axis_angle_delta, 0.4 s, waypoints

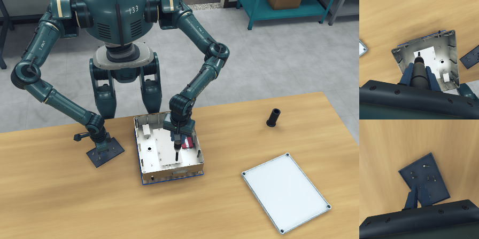R 442 -147 798, 0 0 -100, -98 -21 0, 9. L 554 165 983, 0 0 -100, -50 -87 0, 30. Base. Camera 1213 -8 1978, -60 16 -79, 20 98 4

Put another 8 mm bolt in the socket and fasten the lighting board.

right position: 0.0 0.0 0.0; gripper: 1.0
left position: 0.0 -0.1 -0.4; rotation: -0.53 -0.01 0.85 0.1; gripper: 0.0
